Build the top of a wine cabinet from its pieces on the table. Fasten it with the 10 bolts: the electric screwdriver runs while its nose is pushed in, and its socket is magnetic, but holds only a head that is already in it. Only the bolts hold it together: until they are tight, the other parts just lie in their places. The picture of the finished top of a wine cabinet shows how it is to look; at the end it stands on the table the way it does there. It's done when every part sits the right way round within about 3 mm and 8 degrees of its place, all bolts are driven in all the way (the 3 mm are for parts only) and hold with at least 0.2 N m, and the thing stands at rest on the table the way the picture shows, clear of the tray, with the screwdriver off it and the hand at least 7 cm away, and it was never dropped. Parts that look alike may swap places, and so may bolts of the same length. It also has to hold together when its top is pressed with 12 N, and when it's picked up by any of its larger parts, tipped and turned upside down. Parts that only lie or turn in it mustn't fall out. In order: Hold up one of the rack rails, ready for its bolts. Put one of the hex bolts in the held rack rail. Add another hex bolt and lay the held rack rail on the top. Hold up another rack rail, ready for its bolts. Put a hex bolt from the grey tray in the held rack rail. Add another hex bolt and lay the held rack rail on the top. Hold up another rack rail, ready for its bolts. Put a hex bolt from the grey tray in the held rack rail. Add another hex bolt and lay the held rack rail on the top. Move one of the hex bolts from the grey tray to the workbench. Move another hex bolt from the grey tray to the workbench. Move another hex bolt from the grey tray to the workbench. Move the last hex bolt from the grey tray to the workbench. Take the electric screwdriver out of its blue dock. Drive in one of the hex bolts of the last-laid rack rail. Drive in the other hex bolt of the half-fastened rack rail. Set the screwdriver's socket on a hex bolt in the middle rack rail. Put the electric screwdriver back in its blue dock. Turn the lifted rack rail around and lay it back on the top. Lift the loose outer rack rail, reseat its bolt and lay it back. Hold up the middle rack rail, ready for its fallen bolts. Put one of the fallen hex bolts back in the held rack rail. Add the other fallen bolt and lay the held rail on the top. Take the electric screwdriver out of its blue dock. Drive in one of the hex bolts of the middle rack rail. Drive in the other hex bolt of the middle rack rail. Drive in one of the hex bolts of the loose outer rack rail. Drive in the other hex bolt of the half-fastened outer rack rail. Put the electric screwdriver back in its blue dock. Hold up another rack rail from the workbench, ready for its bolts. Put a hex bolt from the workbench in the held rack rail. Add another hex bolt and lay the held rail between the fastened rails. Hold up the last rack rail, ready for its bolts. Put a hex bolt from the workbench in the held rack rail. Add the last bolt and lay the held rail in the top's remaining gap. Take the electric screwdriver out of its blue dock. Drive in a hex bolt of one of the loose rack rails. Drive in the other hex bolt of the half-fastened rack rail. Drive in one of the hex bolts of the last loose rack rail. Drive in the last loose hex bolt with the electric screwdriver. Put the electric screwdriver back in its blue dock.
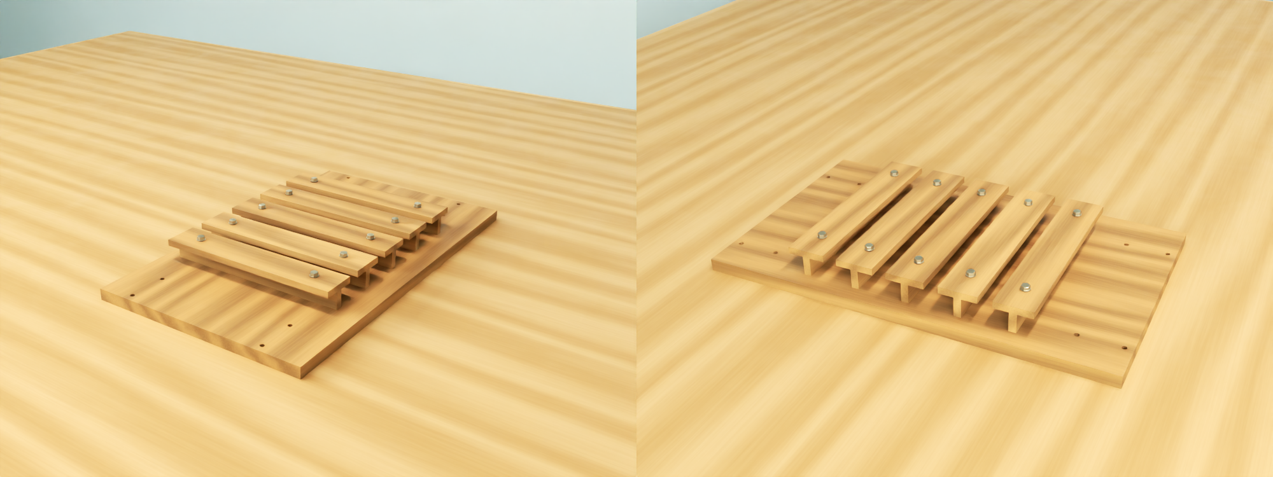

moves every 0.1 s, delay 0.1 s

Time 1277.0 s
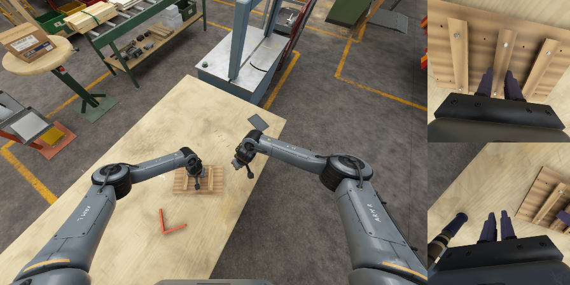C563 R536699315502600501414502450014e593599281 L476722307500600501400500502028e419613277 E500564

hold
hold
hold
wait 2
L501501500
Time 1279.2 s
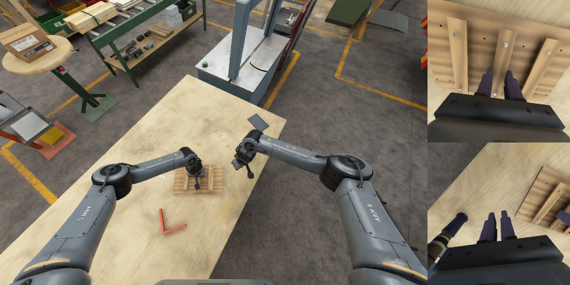C563 R536699315502600501414502450014e593599281 L476723307500600501400500502028e419613277 E500564

hold
L499500499
L499501500
hold
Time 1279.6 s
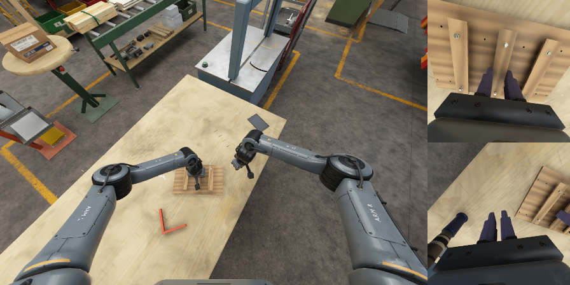C563 R536699315502600501414502450014e593599281 L476723307500600501400500502028e419613276 E500564

L501501500
L501501500
L500501500
hold
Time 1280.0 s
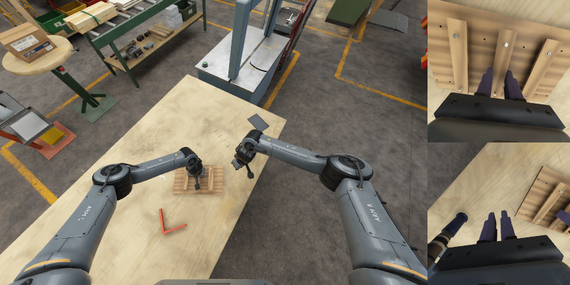C563 R536699315502600501414502450014e593599281 L476723307500600500400500502028e420613276 E500564

hold
L500501500
hold
hold
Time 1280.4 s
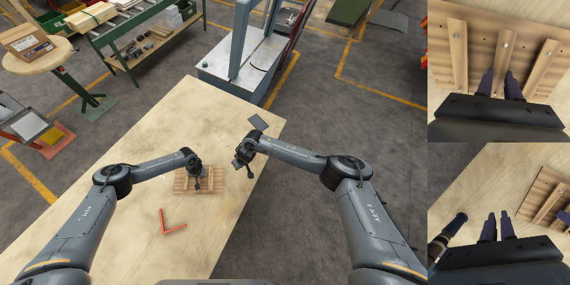C563 R536699315502600501414502450014e593599281 L476723307500600500400500502028e420613276 E500564

hold
hold
hold
hold
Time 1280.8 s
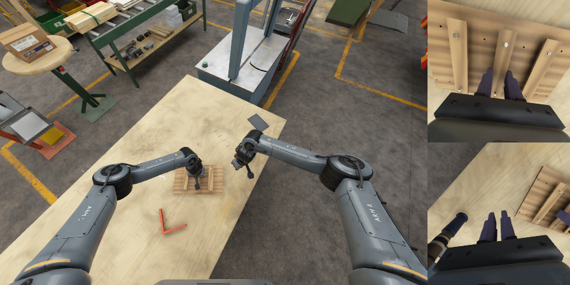C563 R536699315502600501414502450014e593599281 L476723307500600500400500502028e420613276 E500564

hold
hold
hold
hold
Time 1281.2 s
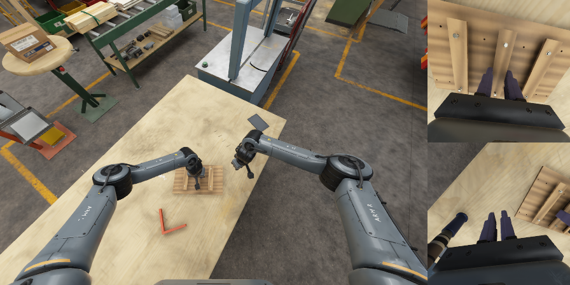C563 R536699315502600501414502450014e593599281 L476723307500600500400500502028e420613276 E500564

hold
hold
hold
hold
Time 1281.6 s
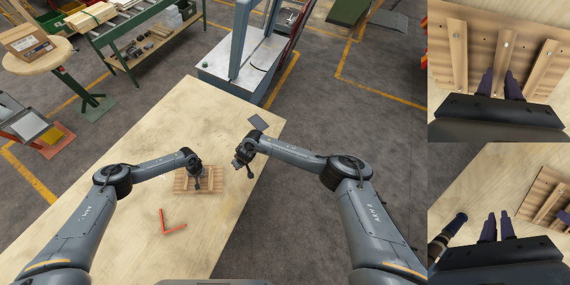C563 R536699315502600501414502450014e593599281 L476723307500600500400500502028e420613276 E500564

hold
hold
hold
hold
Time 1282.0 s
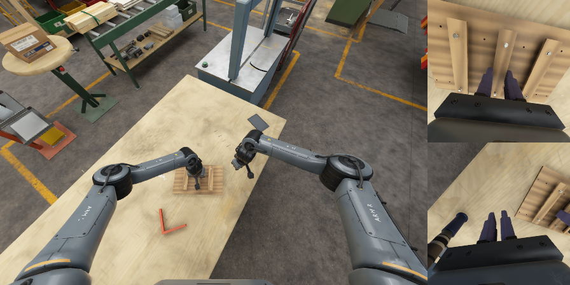C563 R536699315502600501414502450014e593599281 L476723307500600500400500502028e420613276 E500564

hold
hold
hold
hold
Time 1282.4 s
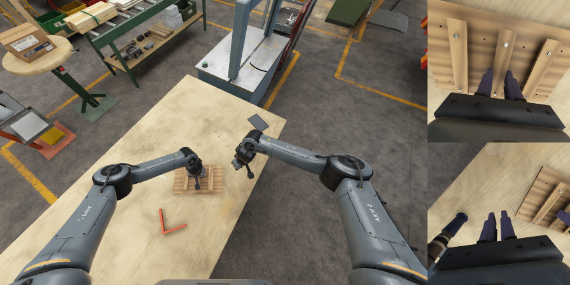C563 R536699315502600501414502450014e593599281 L476723307500600500400500502028e420613276 E500564

hold
hold
hold
hold
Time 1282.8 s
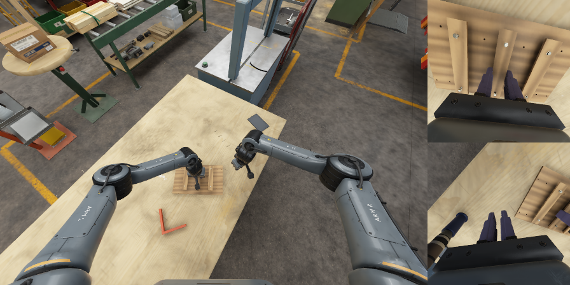C563 R536699315502600501414502450014e593599281 L476723307500600500400500502028e420613276 E500564

hold
hold
hold
hold
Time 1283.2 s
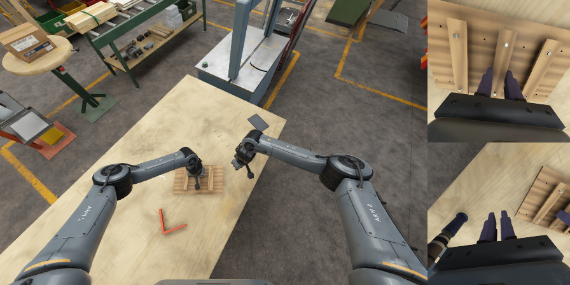C563 R536699315502600501414502450014e593599281 L476723307500600500400500502028e420613276 E500564

hold
hold
hold
hold
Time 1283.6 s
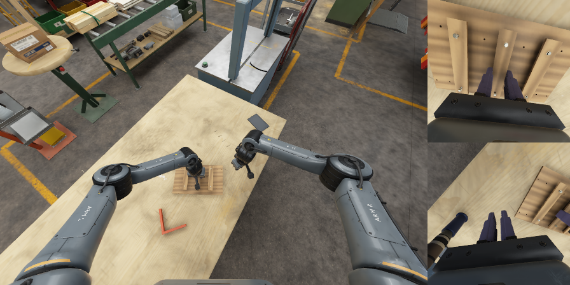C563 R536699315502600501414502450014e593599281 L476723307500600500400500502028e420613276 E500564

hold
hold
hold
hold
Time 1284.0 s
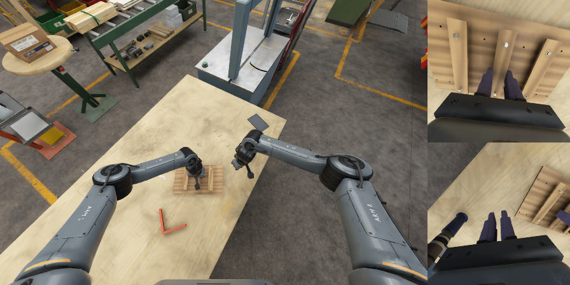C563 R536699315502600501414502450014e593599281 L476723307500600500400500502028e420613276 E500564

hold
hold
hold
hold
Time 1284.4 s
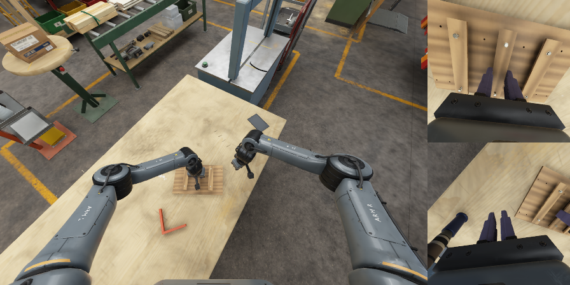C563 R536699315502600501414502450014e593599281 L476723307500600500400500502028e420613276 E500564

hold
hold
hold
L500501500501500500515
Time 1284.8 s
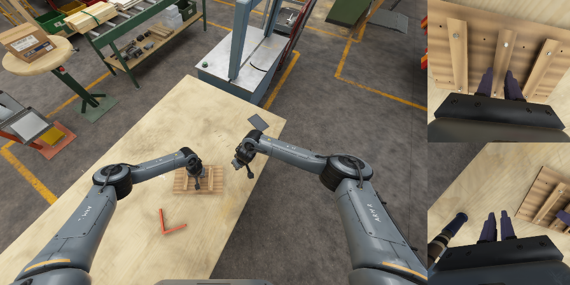C563 R536699315502600501414502450014e593599281 L476723307500600500400500502028e420613276 E500564

L500501500501500500510
hold
hold
hold
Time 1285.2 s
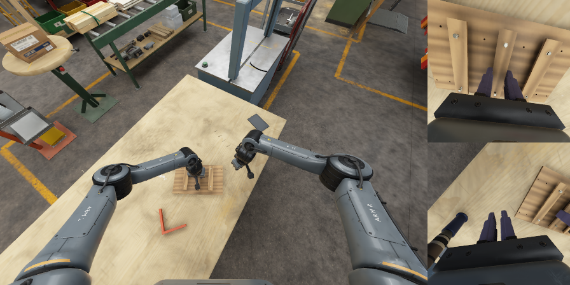C563 R536699315502600501414502450014e593599281 L476723307500600500400500502038e420613276 E500564

hold
hold
L500499501
L500496500
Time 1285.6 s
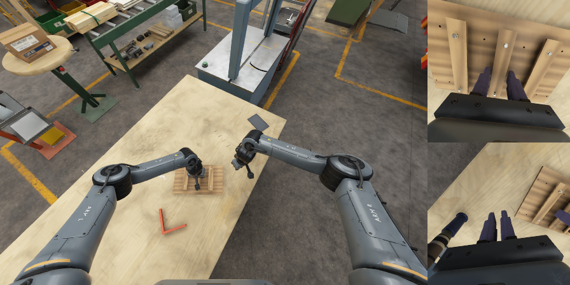C563 R536699315502600501414502450014e593599281 L476723307500600501400500502038e419613276 E500564

L500493500
L500489500e495492504
L500482500
L497474500
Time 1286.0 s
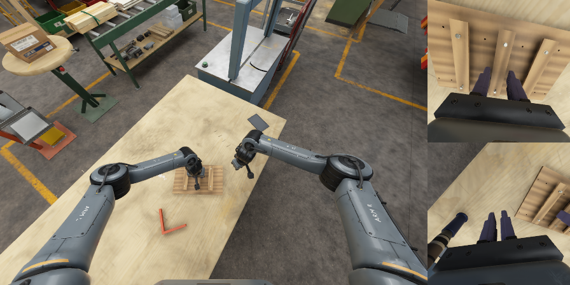C563 R536699315502600501414502450014e594599281 L476719307501600501400501502038e417610278 E500564

L494467497
L492462495
L489462494
L490467494e482483502
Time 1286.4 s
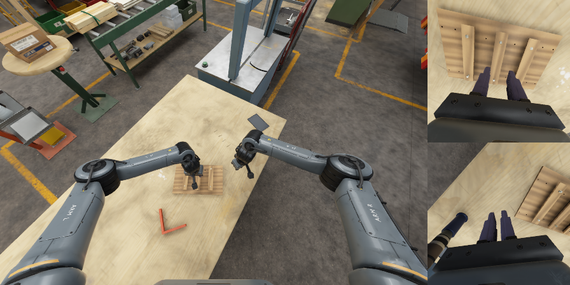C563 R536699315502600501414502450014e594599281 L473704305501600501400501502038e408604278 E500564

L492476495
L495486497
hold
hold
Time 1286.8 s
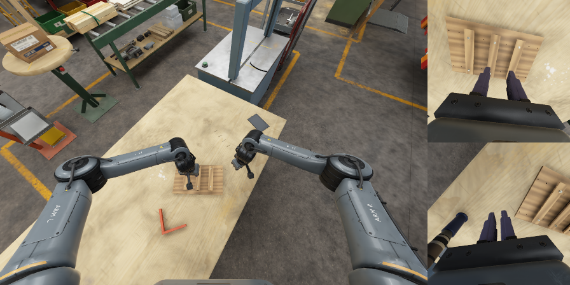C563 R536699315502600501414502450014e594599281 L470695303501600501400501502038e404600279 E500564

hold
hold
B502504505
B509514518
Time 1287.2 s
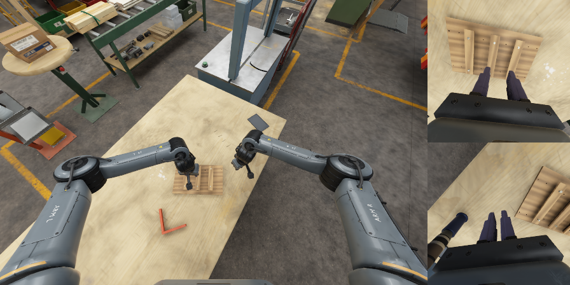C563 R536699315502600501414502450014e593599281 L470695303501600501400501502038e404600278 E500564

B517527533
L494498503500500500500 B522536543
B522536543
B518528535
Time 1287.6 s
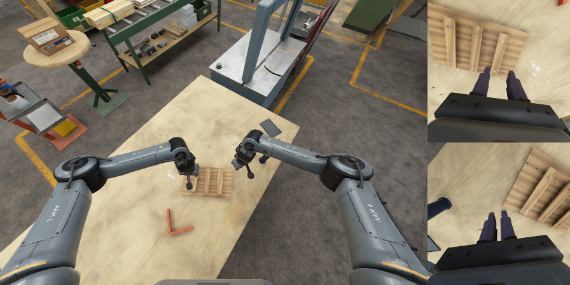C565 R529700313502600501415502448014e585601283 L464696300500600501400500500038e396602273 E500564

B509514518
hold
hold
L502501499
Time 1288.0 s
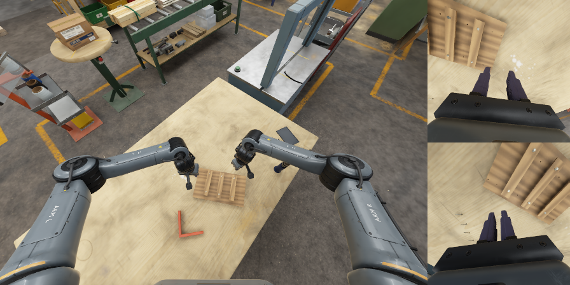C564 R532704306502600500413502451014e590604271 L466700295501600501400501503038e400605271 E500564

hold
hold
hold
hold
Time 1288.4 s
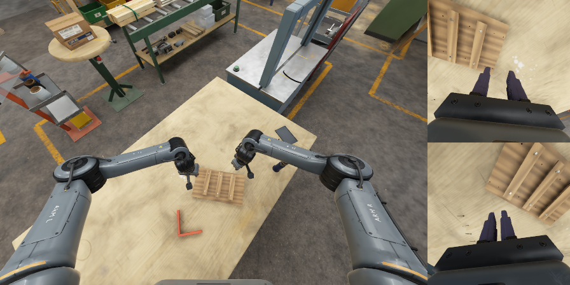C565 R531704307502600501413502450014e589604272 L465700296501600501400501503038e399605272 E500564

hold
hold
hold
R501498500500499500540 L501500500500501500462
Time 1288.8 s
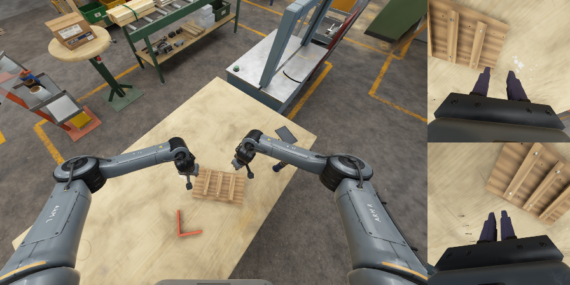C565 R531704307502600501413502450014e588604272 L465700296501600501400501503038e399605272 E500564

R504495500500497500540 L503501499501504499500
R510489501500492500540 L506503497503509497500
R517482502500487500540 L510505494504514494500
R522476502500482500540 L514505492506519492500
